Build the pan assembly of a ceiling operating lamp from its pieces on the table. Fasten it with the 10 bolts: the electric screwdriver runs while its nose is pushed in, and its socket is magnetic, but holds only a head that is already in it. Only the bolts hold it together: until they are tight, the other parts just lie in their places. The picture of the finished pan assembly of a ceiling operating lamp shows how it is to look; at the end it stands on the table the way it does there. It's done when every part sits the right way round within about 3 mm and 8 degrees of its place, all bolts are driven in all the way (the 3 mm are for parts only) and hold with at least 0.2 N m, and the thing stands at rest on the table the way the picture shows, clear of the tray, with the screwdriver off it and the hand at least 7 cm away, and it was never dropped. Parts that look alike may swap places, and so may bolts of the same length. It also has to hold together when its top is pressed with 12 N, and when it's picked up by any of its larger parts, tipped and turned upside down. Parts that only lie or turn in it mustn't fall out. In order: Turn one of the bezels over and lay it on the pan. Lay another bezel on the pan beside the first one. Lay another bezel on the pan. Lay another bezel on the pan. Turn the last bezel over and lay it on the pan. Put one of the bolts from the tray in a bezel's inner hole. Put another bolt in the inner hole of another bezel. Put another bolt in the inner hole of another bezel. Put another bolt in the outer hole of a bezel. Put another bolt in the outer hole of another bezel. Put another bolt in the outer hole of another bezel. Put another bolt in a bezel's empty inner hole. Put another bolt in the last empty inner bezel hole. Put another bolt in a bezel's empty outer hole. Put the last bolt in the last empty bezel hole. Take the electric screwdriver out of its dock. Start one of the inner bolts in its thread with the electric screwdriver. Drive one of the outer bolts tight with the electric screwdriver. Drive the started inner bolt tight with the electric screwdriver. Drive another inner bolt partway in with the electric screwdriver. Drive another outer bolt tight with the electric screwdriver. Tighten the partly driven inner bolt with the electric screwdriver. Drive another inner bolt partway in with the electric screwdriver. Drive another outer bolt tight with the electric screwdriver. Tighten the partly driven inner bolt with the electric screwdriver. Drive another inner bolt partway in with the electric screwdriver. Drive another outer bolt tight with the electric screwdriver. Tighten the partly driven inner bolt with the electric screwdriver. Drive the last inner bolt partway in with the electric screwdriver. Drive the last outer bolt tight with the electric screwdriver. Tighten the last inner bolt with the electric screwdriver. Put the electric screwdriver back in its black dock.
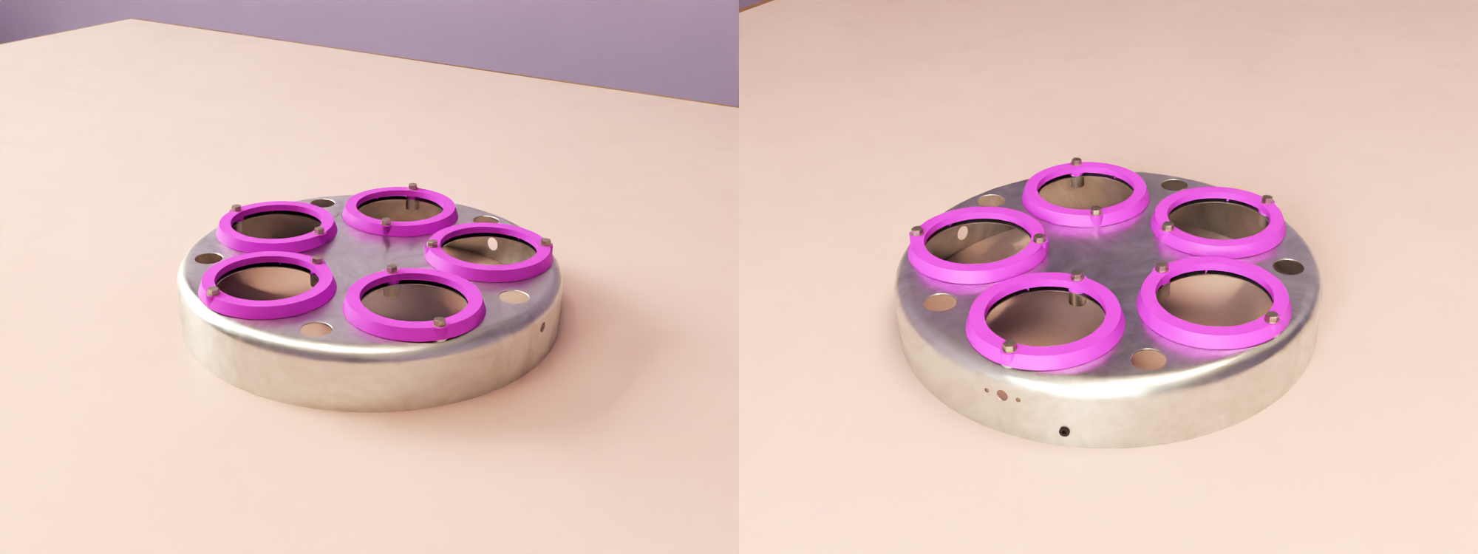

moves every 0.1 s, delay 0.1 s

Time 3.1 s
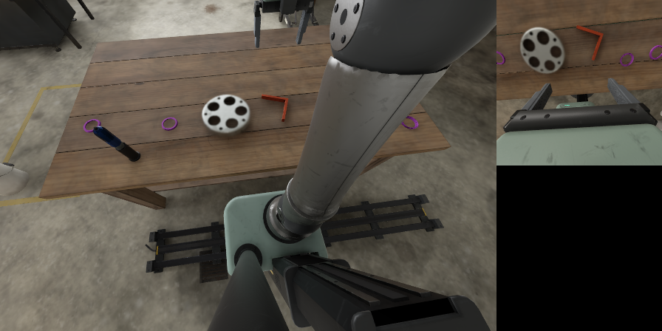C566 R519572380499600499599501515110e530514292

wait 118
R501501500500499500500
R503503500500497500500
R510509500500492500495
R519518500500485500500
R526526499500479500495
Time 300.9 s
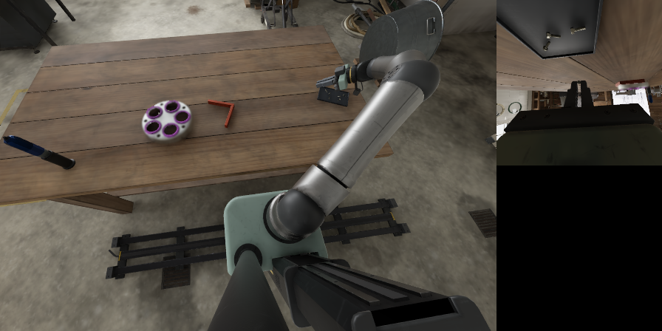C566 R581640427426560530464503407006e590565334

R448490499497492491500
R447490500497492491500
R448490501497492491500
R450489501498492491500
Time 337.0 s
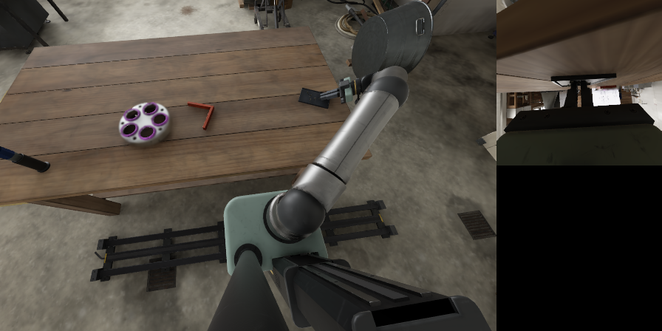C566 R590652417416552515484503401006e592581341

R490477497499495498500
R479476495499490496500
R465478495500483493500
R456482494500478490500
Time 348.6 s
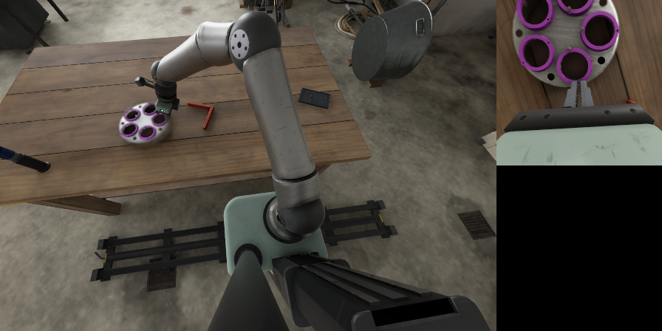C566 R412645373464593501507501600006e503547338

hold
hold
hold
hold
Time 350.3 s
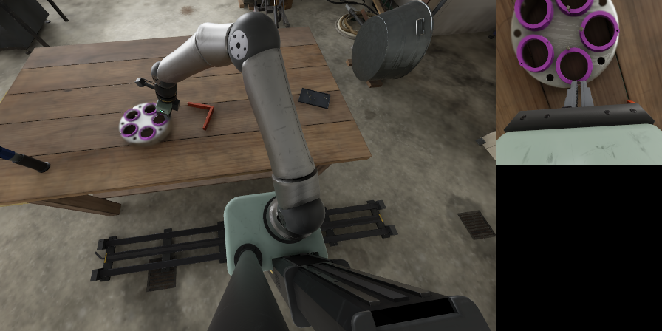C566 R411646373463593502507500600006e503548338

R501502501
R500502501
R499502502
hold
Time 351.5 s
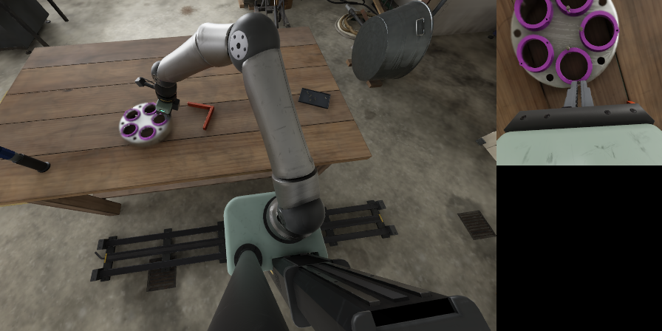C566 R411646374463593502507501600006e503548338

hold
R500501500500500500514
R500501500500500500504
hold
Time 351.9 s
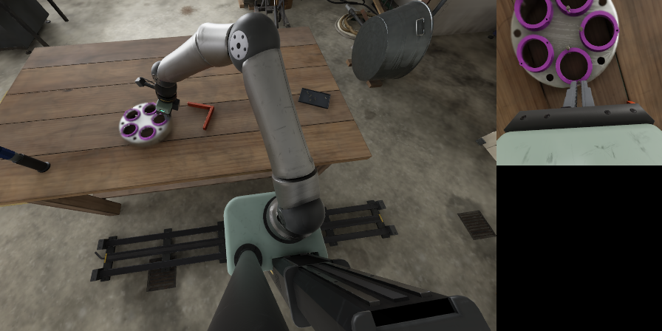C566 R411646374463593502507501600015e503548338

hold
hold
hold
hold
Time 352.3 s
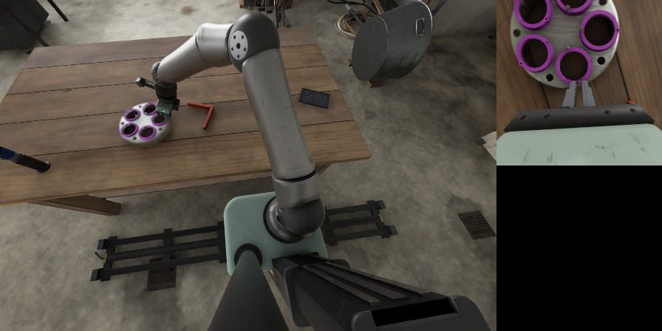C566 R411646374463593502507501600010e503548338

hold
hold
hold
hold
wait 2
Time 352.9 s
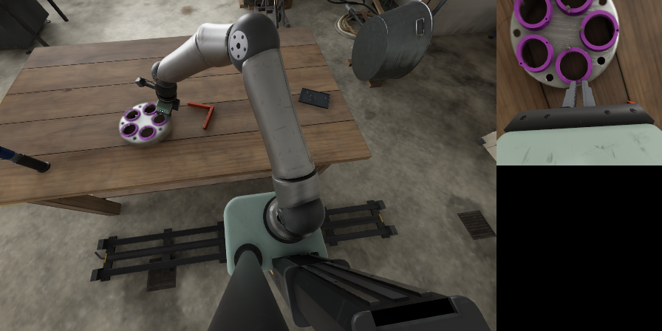C566 R411646374463593502507501600010e503548338

hold
hold
hold
hold
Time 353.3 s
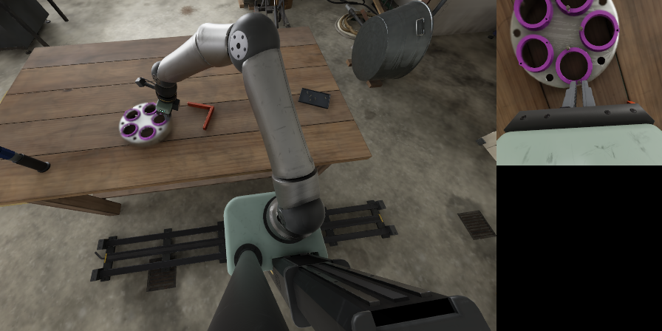C566 R411646374463593502507501600010e503548338

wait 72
R499499499
R499498499
R501493499
R503487500
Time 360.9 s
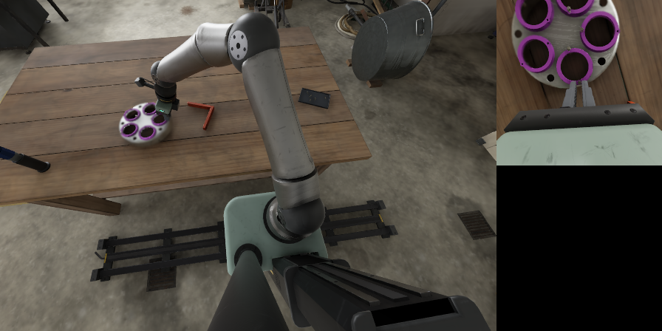C566 R411645373463593502507501600010e503547338

R509483499500501498500
R518482498499502496500
R529484496499503495504
R540491493499504493500
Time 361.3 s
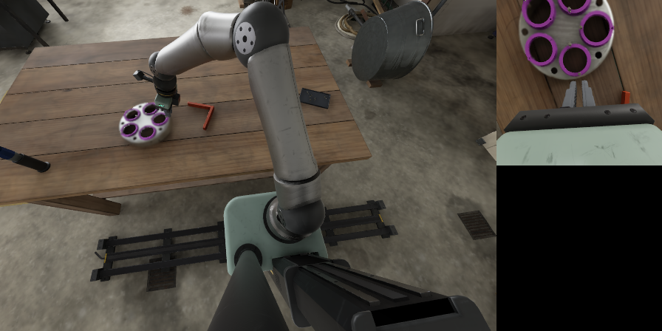C566 R417638373467594502509501600010e506543335

R546495492499505491500
R551497493498506490500
R552496493498505491505
R550496493498505491505
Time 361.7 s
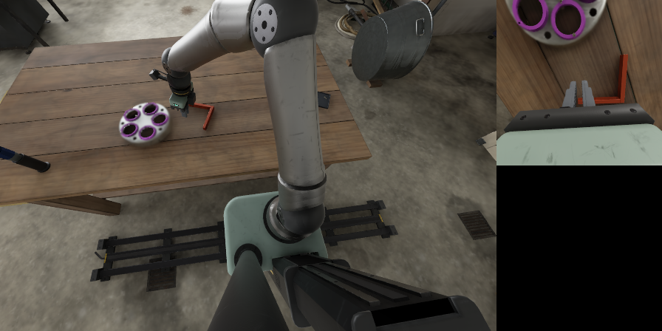C566 R437635369479598502517501599015e513534327

R549496494498506490497
R550497495497506490500
R550497499497505491500
R549499504497505491500
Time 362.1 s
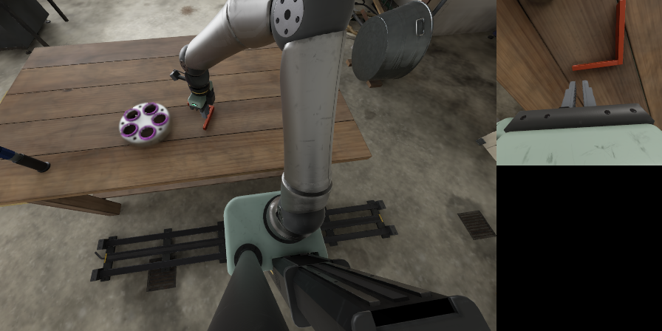C566 R462633367494600500526502596012e522526318

R548500507497506490500
R547499510497506490500
R547499511496506490500
R548499511496506491500
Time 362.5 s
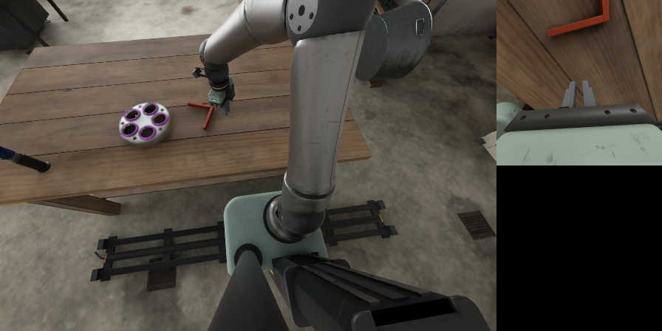C566 R480633370507600496534502594012e525525317

R547499511496506491500
R548498511496505491500
R548498512496505491500
R549498511496506491500
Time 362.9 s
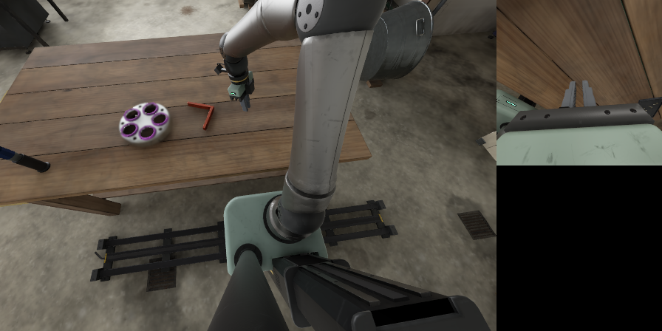C566 R504632376521597487543502590012e529526319

R549498511495506490500e511507511
R550499510495506491500
R549500511495506491500
R548501511495505491500
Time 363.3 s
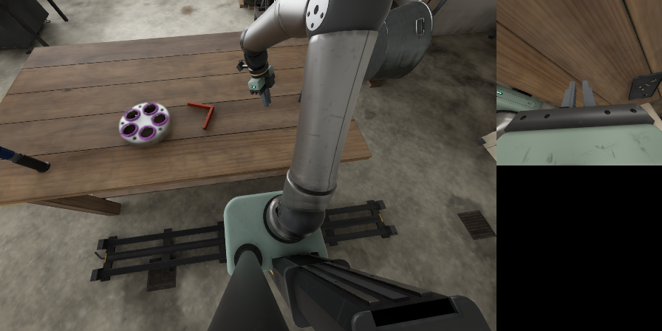C566 R523631380531593479551503586012e533528323

R547501513495505492500
R549501513495506492500
R550502514494506492500
R548503515494505492500
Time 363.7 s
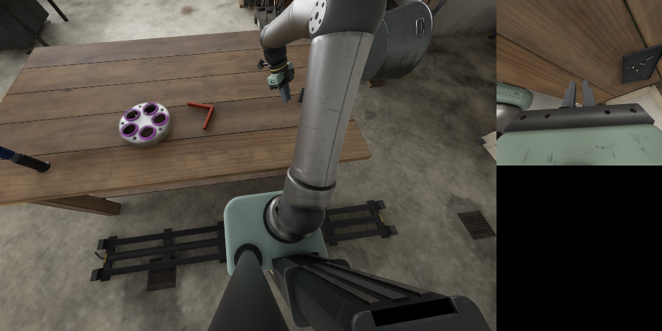C566 R544631386539586468559503581012e537533330

R545504518495505492500
R543506521495505492500
R542508524494505493500
R540509526494505493500
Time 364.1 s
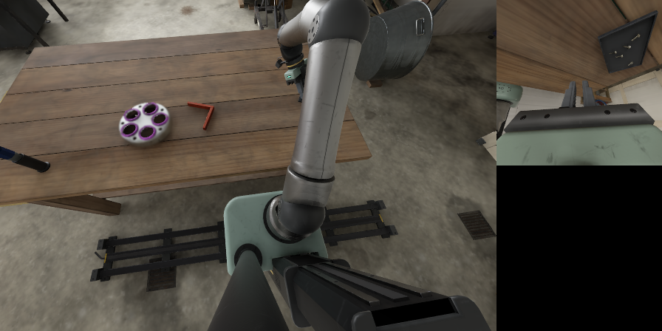C566 R564633395546578457566503575012e541543340

R540510527494505493500
R542511527494505493500
R541512525494505494500
R534511522495504495500
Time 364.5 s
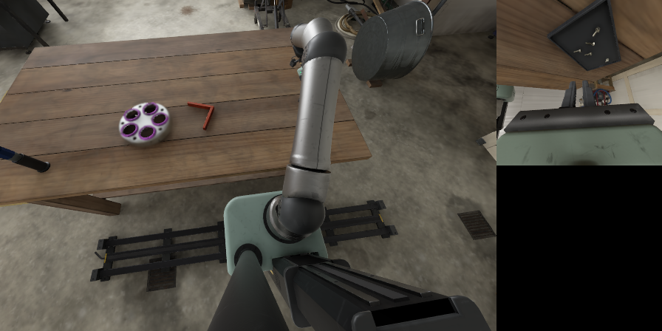C566 R581638406549569446572503569012e546563354

R528509520496503495500
R523510514497502496500
R517512509498501497500
R514512505498501498500
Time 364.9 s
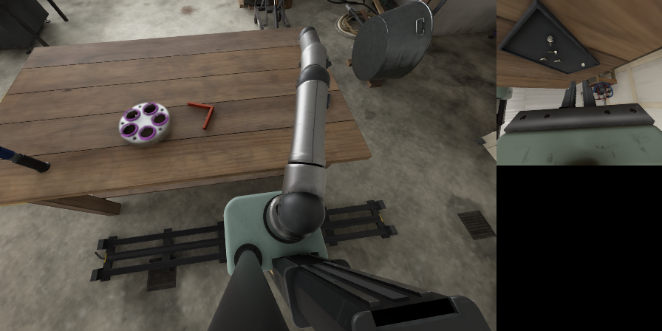C566 R593642414550563440575503566012e550589362

R510514501
R506516497499500499500
R502510497500500499500
R500507499
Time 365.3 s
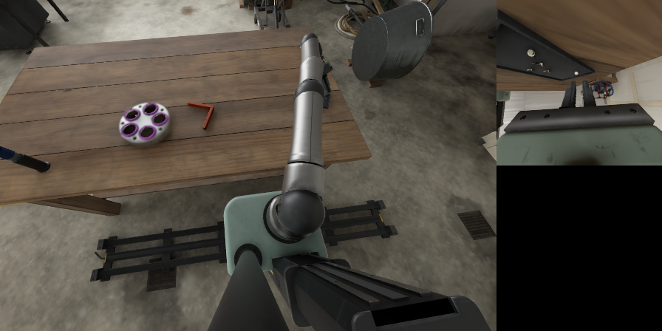C566 R597648414550560438576503565012e552602363

R500502499
hold
hold
hold
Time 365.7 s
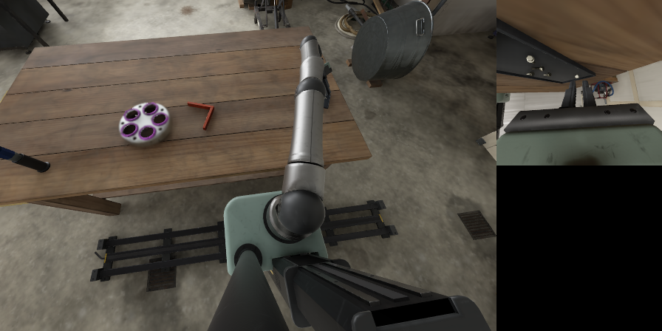C566 R597649414550561438576502565012e552601363

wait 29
R499502500
R498504499
R498506498500499500500
R499506498
R499506499
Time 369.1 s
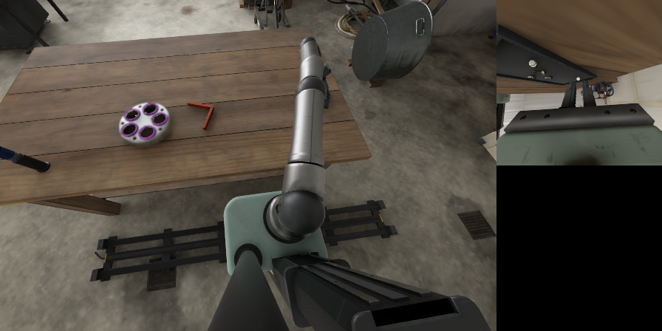C566 R596651413551561439576502565012e551598363

R500505501
R500504500
R500503500
hold
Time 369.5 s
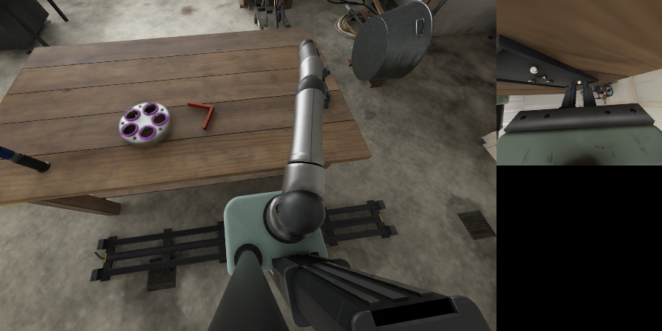C566 R596652413551560439576502565012e551599363

hold
hold
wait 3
R500503500500500500488
hold
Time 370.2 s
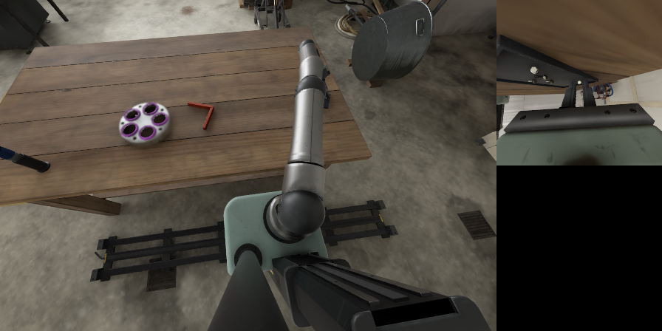C566 R596652413551560439576502565009e551599363

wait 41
R500501500
R500497500
R499488500501500501500
R494480500
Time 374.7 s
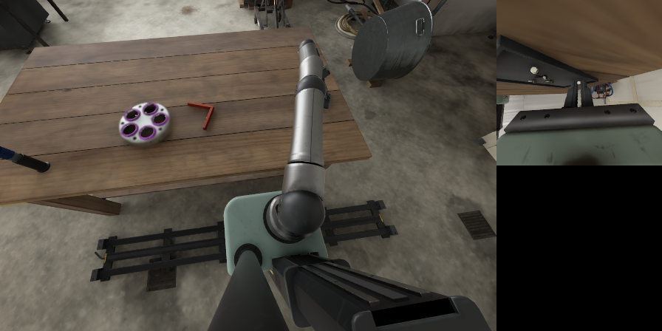C566 R596651413551560439576502565006e551597363

R485477500502501502500
R473478501503501504500
R461482500505501505500
R453488499507502505500e488463492
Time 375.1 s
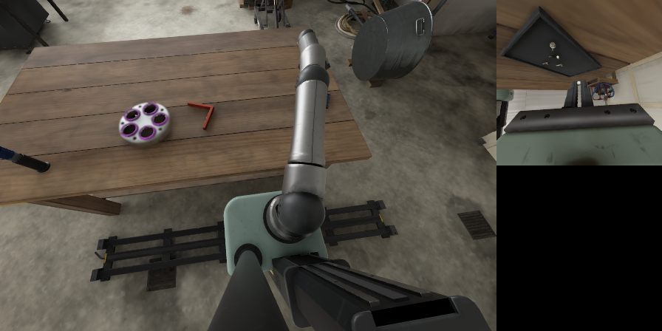C566 R589642413549564440576503565006e548587362

R449488499507503506500
R449487499507502507500
R449488500507502507500
R450489500506502506500
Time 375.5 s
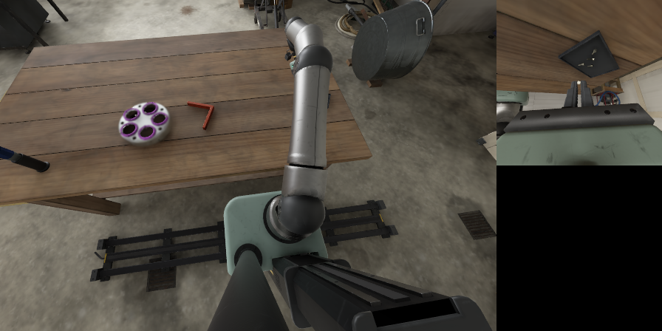C566 R567636413541574447577502563006e542571358

R450489501506502506500
R449490499507502506500
R451492496507503506500
R452494492507503506500
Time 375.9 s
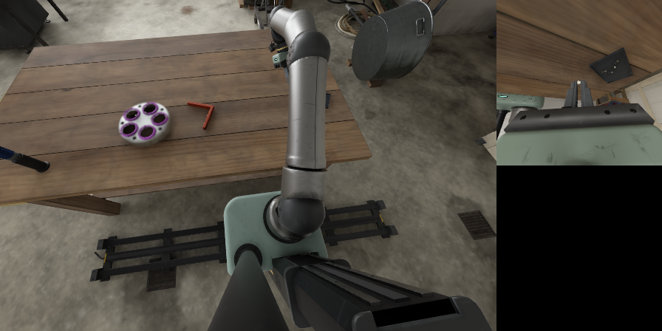C566 R545632413533582454579503561006e536562354

R451496487508502507500
R451497484508502507500
R452498485508502506500e493476483
R451500485507502506500
